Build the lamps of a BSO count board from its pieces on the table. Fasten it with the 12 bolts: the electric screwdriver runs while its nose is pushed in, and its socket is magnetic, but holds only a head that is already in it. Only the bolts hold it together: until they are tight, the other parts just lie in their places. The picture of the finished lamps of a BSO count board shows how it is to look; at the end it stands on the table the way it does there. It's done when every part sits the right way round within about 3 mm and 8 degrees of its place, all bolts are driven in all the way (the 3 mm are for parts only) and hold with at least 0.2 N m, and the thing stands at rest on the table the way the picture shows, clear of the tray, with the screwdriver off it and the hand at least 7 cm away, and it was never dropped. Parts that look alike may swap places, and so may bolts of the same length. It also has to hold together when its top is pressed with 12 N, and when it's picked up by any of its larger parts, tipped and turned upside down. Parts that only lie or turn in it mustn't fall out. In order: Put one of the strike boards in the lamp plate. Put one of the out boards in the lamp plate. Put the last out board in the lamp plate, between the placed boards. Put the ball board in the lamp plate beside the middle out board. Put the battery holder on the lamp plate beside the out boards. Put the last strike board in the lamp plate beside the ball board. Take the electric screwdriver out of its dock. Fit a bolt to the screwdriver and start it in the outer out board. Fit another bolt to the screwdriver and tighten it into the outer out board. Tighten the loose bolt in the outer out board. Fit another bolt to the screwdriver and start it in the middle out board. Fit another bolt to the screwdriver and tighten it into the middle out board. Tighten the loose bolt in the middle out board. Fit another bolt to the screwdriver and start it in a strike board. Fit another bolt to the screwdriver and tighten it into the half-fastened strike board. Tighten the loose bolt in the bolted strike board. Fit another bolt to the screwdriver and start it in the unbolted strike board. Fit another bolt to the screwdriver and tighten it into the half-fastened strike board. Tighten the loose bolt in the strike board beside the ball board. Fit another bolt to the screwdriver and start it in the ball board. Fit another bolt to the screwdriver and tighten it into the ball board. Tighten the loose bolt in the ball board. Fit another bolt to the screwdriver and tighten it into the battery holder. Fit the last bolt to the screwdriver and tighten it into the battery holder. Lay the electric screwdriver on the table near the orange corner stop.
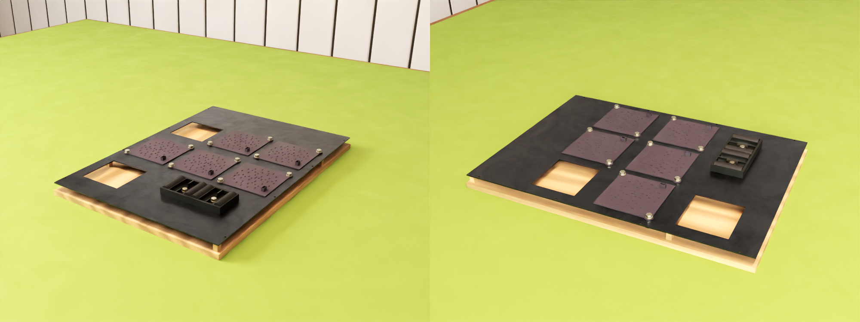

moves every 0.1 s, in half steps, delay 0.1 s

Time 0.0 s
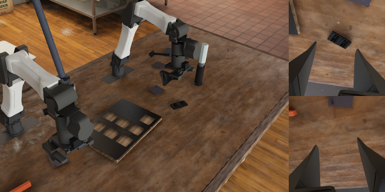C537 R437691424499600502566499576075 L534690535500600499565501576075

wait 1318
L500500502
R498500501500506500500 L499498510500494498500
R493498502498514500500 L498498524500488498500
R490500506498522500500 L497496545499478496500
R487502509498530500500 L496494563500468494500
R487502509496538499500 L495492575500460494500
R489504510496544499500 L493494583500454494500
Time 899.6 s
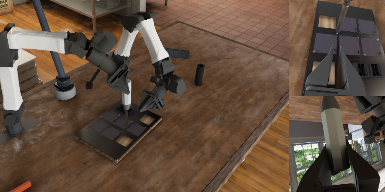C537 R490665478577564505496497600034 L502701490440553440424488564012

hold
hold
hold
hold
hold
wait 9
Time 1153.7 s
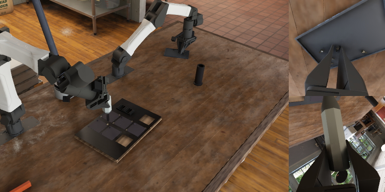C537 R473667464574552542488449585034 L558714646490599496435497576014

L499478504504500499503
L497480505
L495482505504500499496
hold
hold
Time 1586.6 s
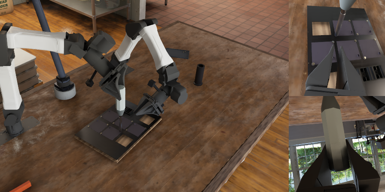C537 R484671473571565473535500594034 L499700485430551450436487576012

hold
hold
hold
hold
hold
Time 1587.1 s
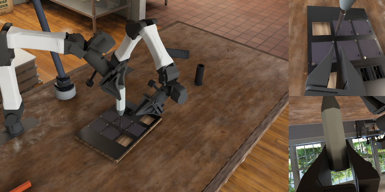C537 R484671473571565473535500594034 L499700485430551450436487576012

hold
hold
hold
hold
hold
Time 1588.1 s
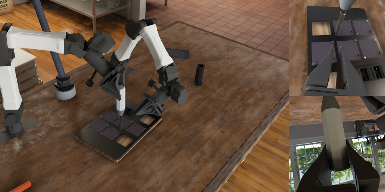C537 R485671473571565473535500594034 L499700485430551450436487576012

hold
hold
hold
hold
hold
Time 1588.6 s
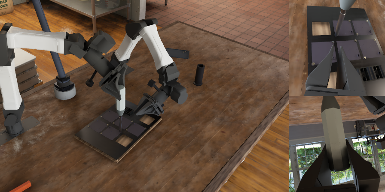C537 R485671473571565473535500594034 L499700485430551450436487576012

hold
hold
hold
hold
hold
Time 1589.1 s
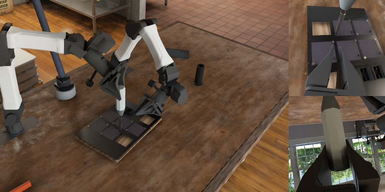C537 R485671473571565473535500594034 L499700485430551450436487576012

R511486499501500494500
R504498499500500498500
R496518501499500504500
R485544502500498515500
R471572501502498525500
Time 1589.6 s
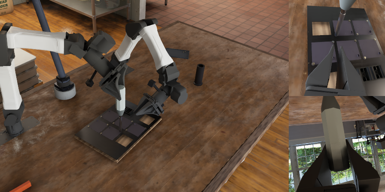C537 R484671473571565473535500594034 L499700485430551450436487576012

R457592506501496535500
R446608509501496544500
R436616508502496550500
R430622507503496554500
R430624507
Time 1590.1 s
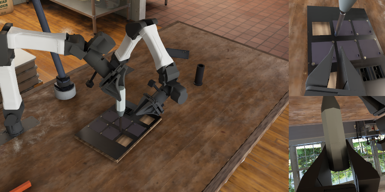C537 R484672473570566474535500594034 L499700485430551450436487576012

hold
hold
hold
R428622508
hold
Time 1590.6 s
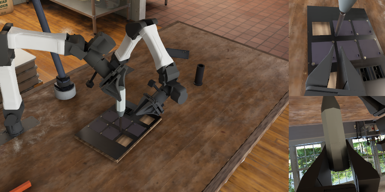C537 R484672473570566474535500594034 L499700485430551450436487576012

R428622506
hold
hold
hold
hold
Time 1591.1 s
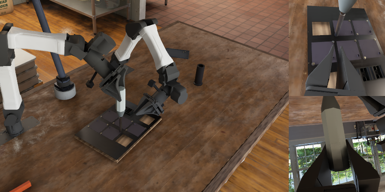C537 R484673473570566474535500594034 L499700485430551450436487576012

hold
hold
hold
hold
hold
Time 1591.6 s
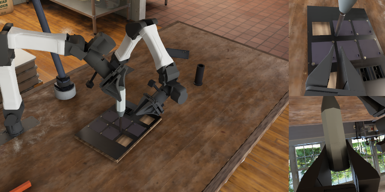C537 R484673473571566474534501594034 L499700485430551450436487576012

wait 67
R426620506
R424618505501496554500
R420620504502496556500
R417624503502496558500
R412630506503496561500
R406636505504498565500
R402640506504496567500
R402642506
R402642506505496567500
hold
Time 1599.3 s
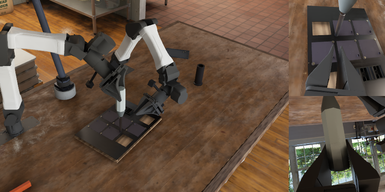C537 R484673473570566474534501594034 L499700485430551450436487576012

hold
R401642508
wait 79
R403638506504496567500
R414626505501496560500
R427610502501498554500
R442590500499498545500
R457568497499500535500
R474544496498500524500
R489520495497502512500
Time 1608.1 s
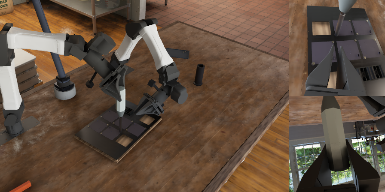C537 R484672473571565474534500594034 L499700485430551450436488576012

R502498492498502501500
R513478489498504493500
R517466490497504489500
R519462490495504486500
R517470492497504489500
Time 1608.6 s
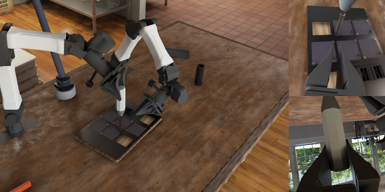C537 R485671473571565474534500594034 L499700485430551450436488576012

R510486492497504495500
R497514495497502505500
R484542496498500516500
R469570498499500527500
R456592503501498537500
R444610502501498546500
R433622504501496552500
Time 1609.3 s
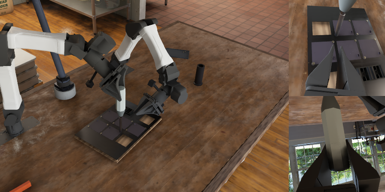C537 R485672473571566474534501594034 L499700485430551450436488576012

R429622503501498552500
R427622504501498552500
hold
hold
R427622504503498554500
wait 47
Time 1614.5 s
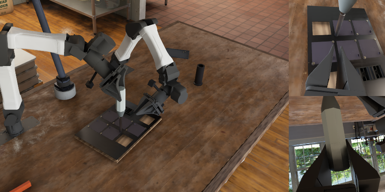C537 R484672473571566474533501594034 L499700485430551450436488576012

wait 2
R431616505501498552500
R435602504500498548500
R444586500500498541500
R457566499500500533500
R469544498502500525500
R481522493504502516500
R489510487508502508500
R492504473517502504500
R496502460524502502500
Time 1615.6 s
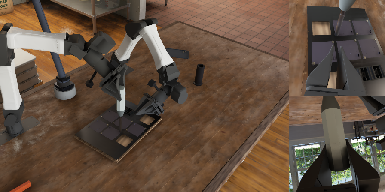C537 R485671472571566476534498594034 L499700485430551450436488576012

R495508445532504502500
R496512435537504501500
R497516429541504502500
R499516430539504500500
R501514432535504499500
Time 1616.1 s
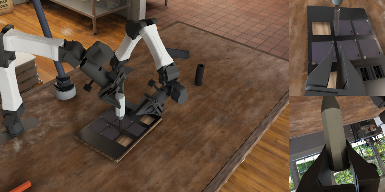C537 R485672462572570494534474590034 L499700485430551450436488576012

R505508441530504495500
R508496454522502493500
R512480468515502489500
R516460479507500487500
R518444488502498484500
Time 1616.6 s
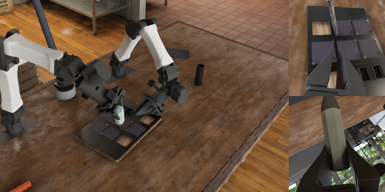C537 R484675453572569508535454582034 L499700485430551450436488576012

R520430495501496482500
R523424498
R525426498
R523432500
hold
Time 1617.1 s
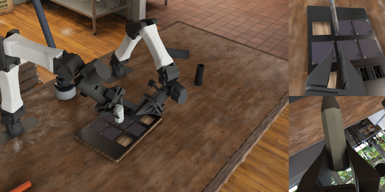C537 R484670453572569509535454581034 L499700485430551450436488576012

hold
hold
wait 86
L499490504501500496500
L502482507501498494500
L510470517499494489500
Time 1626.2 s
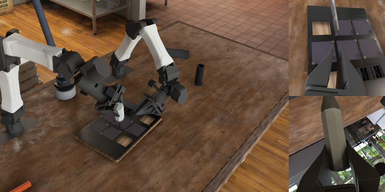C537 R484669453572569509534454582034 L499700485431552450436488576012

L516462533498490485504
L527466565498488477500
L536476592499486473500
L541486614501486471500
L543492624505486472500
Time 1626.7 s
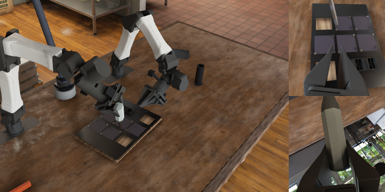C537 R484669453572569509534454582034 L504694496442560444429498571016

L542494626506488475500
L543494624508490475500
L541496624508490475500
L538498625510490476500
L539500630510490476500
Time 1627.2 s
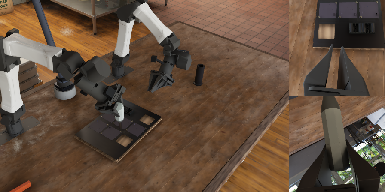C537 R484669453572569509534454582034 L514693521461571442424510564016

L542500628512490476500
L544500627512490476500
L546498625512492476500
L551500624514492479500
L556502622515492481500
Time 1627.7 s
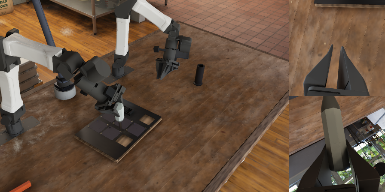C537 R484669453572569509534454582034 L525694550480582446421519558016

L556506620517492484500
L552510621518494486500
L551514622519494488500
L551514622519494488500
L553516625521492489500
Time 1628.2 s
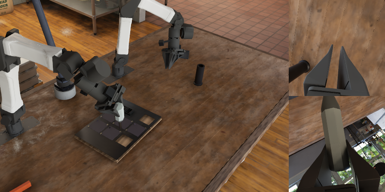C537 R484669453572569509534454582034 L535695572491589455420520556016

L555518625522492487500
L554518627523492489500
L554518627523492491500
L552518629524492494500
L550518628524492496500
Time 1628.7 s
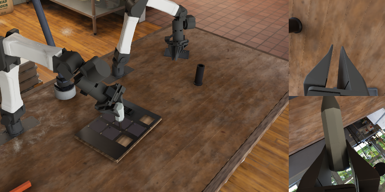C537 R484669453572569509534454582034 L547699601501596471418517554016

L548520626525494498500
L548522626525494500500
L550524626524494502500
L552526629524492504500
L552530629523492506500
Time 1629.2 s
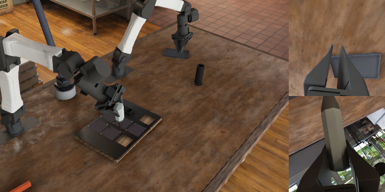C537 R484669453572569509534454582034 L557702627502599489415508552016

L549534624523492506500
L542536612521492507500
L532538595518492509500
L521540569516494508500
L515540545515494506500
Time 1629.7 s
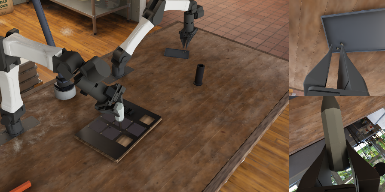C537 R484669453572569509534454582034 L566708648499600504412497548016

L509528523512496503500
L507512512
L505508503504498499500
L502508500
hold
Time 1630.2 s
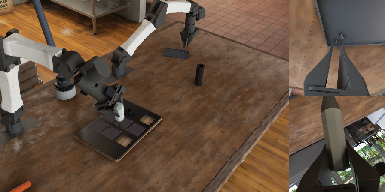C537 R484669453572569509534454582034 L567711652498600510412494547016

hold
hold
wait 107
L500504500
L500508500500498500500
L500514500500498502500
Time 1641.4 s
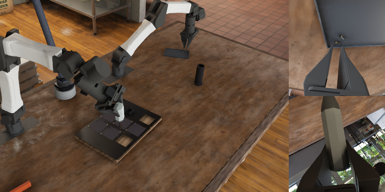C537 R484669453572569509534454582034 L567712652498600509412493547016

L500518500500496502500
L498524501499496504500
L498530501499496504500
L498532501499496504500
L498532501499496504500
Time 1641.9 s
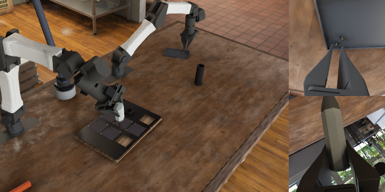C537 R484669453572569509534454582034 L567713652497600509411493545016

L495530503499496506500
L495526503
hold
hold
hold
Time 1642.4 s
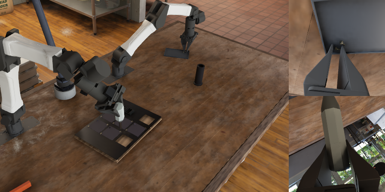C537 R484669453572569509534454582034 L567716652496600509411493544016

hold
hold
hold
hold
hold
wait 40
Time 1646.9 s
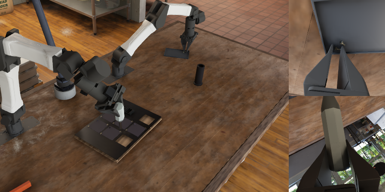C537 R484669453572569509534454582034 L567716652496600509411493544016

hold
hold
hold
hold
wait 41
L497514503501496502494
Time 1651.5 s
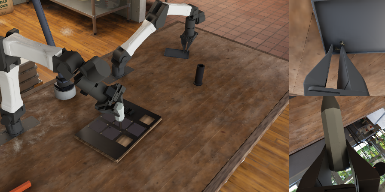C537 R484669453572568509534454582034 L567716652496600509411492544016

hold
L497516503
hold
hold
R500500500500500500500 L500500500500500500500
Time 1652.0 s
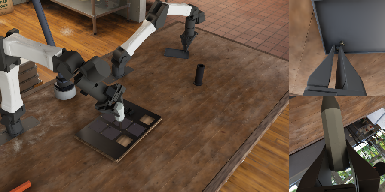C537 R484669453572568509534454582034 L567716652496599509410492544010

hold
hold
hold
hold
hold
